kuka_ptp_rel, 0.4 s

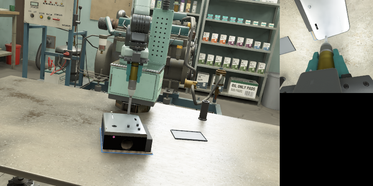R joints -12 19 1 128 0 33 0, 354 50 237, 0 0 -100, 22 -98 0, 33. Camera 1536 284 501, -95 -16 -26, -20 97 14

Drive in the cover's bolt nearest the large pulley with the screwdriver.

PTP_REL {A1 0.03, A2 0.56, A3 -0.01, A4 0.11, A5 -0.01, A6 -0.67, A7 -0.03}
GRIP(0.5)
